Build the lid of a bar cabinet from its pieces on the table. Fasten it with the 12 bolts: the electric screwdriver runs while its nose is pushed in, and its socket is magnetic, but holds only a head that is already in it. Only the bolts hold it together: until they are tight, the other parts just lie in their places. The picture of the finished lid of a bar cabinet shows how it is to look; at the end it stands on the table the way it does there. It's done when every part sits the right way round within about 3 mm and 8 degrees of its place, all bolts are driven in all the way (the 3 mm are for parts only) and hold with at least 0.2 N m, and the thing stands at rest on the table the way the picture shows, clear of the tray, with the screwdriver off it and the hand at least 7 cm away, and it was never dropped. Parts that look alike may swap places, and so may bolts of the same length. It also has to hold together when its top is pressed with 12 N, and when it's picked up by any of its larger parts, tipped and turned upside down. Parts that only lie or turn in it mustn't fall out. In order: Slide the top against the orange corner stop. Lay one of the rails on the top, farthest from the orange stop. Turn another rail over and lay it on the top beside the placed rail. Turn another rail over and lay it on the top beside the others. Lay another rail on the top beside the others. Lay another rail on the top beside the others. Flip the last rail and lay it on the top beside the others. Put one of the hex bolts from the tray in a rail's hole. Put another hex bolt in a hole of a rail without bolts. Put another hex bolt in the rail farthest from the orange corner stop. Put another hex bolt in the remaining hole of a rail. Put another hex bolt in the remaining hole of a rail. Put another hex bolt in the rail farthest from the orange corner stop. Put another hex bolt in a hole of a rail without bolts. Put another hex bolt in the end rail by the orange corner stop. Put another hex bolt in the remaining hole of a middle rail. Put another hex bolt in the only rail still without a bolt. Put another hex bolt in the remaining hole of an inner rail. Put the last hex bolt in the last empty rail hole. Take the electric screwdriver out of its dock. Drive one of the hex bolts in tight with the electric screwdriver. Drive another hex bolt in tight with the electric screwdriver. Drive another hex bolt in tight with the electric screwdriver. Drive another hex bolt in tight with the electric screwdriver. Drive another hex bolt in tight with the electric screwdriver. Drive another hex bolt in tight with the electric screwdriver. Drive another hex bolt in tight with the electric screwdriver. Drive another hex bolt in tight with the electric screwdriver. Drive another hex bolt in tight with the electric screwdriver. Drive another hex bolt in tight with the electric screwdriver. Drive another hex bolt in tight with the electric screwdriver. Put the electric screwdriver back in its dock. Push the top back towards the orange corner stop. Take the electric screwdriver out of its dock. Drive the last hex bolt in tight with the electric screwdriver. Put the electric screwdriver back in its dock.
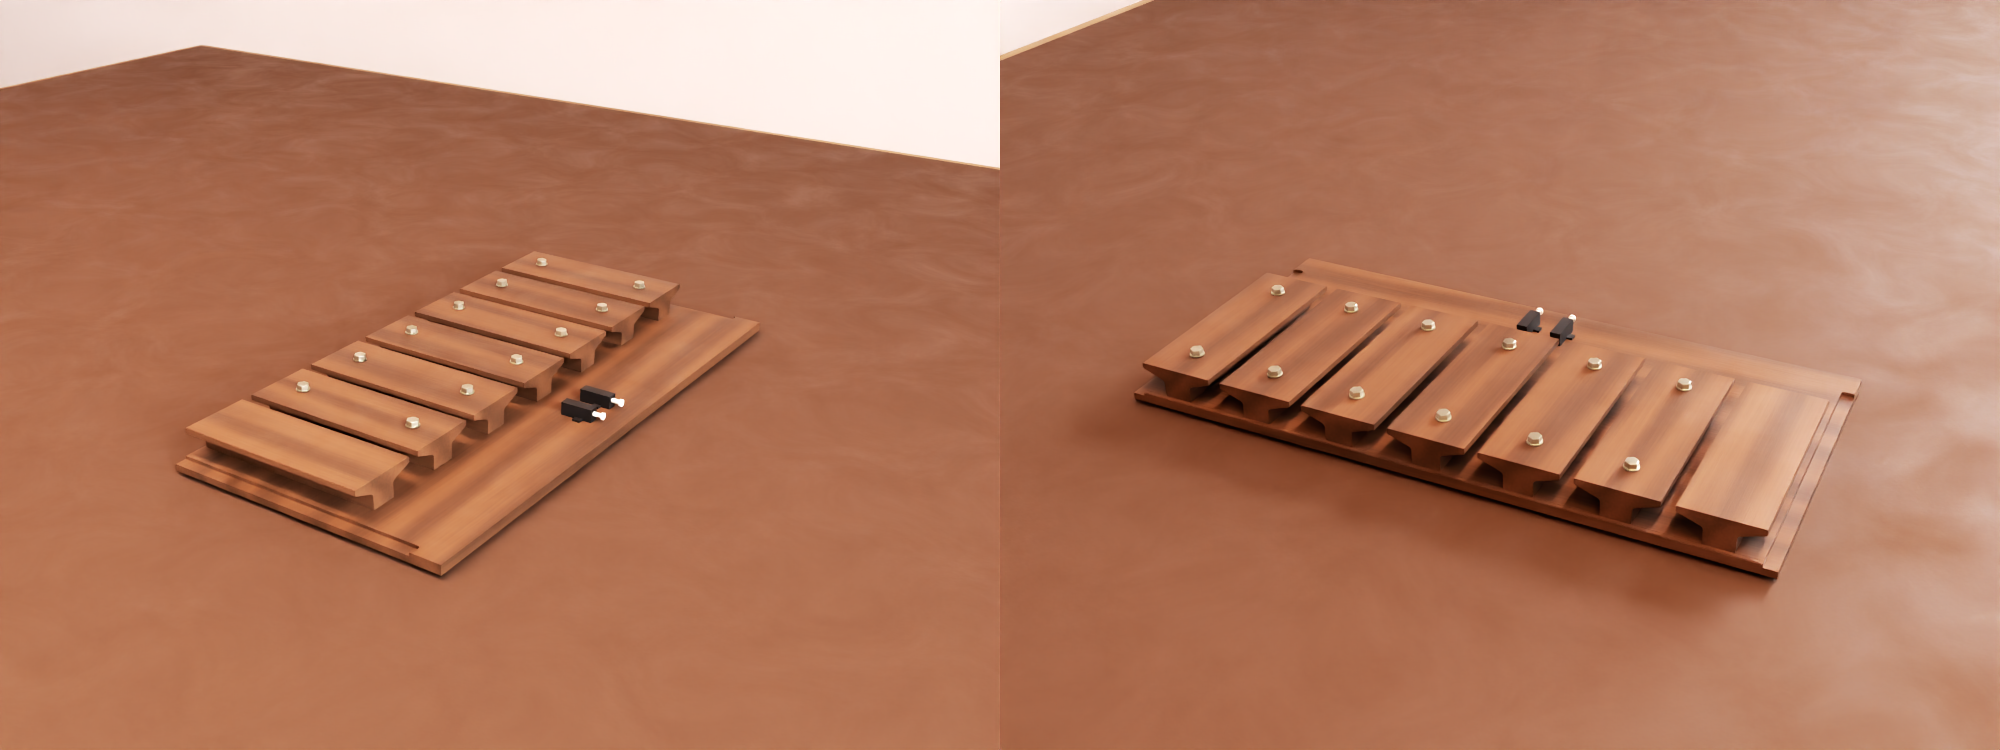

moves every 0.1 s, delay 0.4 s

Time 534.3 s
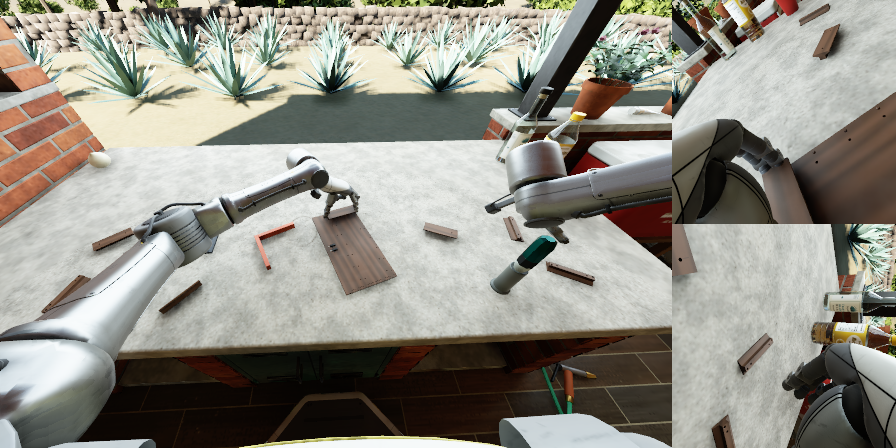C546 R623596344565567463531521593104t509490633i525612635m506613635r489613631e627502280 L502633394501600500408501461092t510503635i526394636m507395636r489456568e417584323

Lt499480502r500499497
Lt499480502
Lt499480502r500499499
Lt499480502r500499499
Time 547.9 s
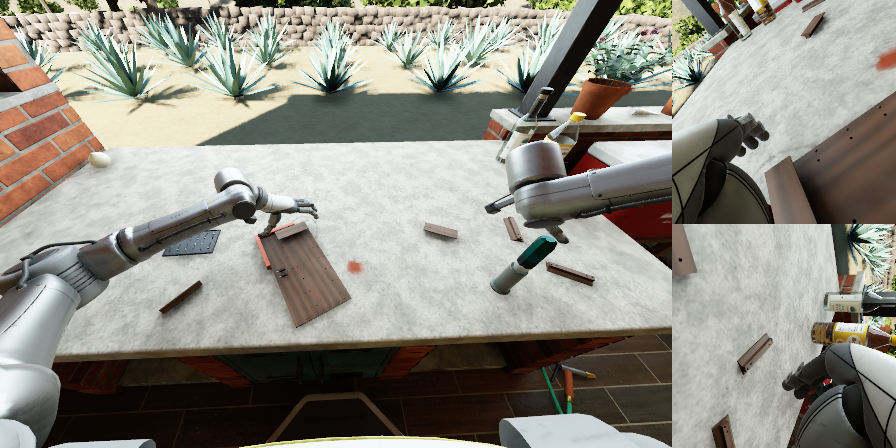C546 R624596344565567463531521593104t509490633i525612635m506613635r489613631e627502280 L461633373502600501414502449104t506539615i525358612m507358612r489358609e377586299

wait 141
R500498499
R503497498500501500500
R507494497499501500500
R510492497499501500500
R514489496498502501500e501495492
R517487494498502501500
R519485492498502502500e505495486
R522486490497502503500e505495484
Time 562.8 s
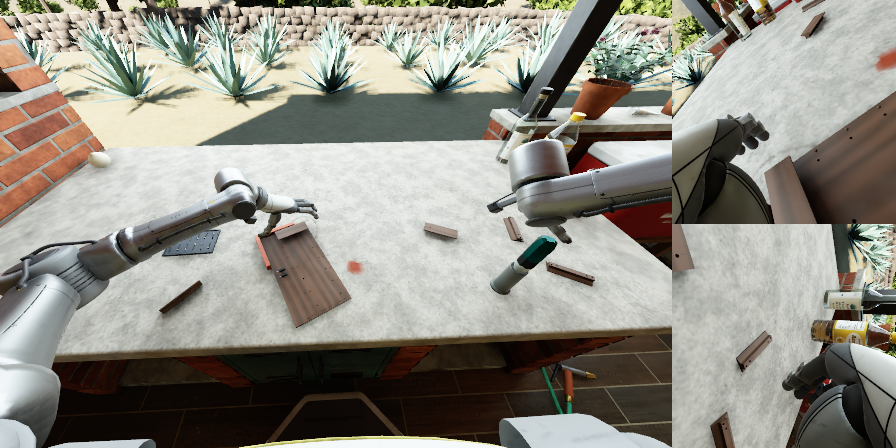C546 R625595344564567462532521592104t509490633i525612635m506613635r489613631e628502279 L462633373502600501414502449104t506539615i525358612m507358612r489357608e377586299

R523486490497502504500e506497483
R523487489496502505500e508500481
R523488488496501506500e509501480
R522492487497500508500e510504480
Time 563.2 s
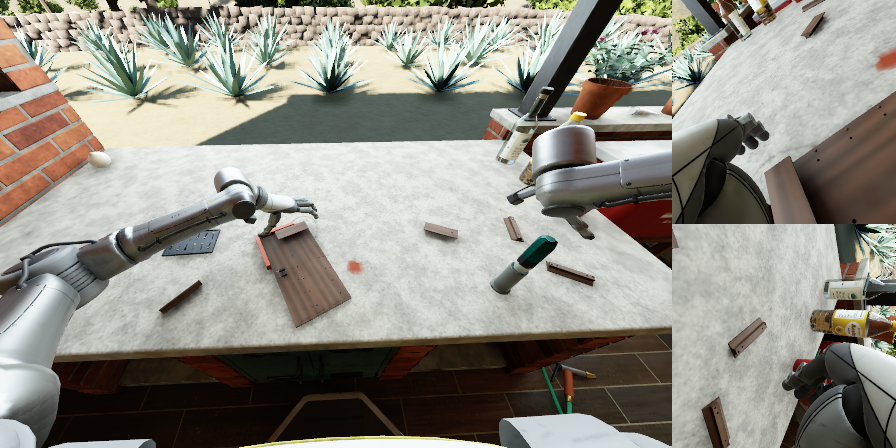C546 R631591342562567459534524591104t509490633i525612635m506613635r489613631e631501272 L462633373502600501414502449104t506539615i525358612m507358612r489357608e377586299

R519495488497499510500e511507480
R516499489496498511500e511510482
R512503491497496513500e511513485
R507507494498494514500e511516486
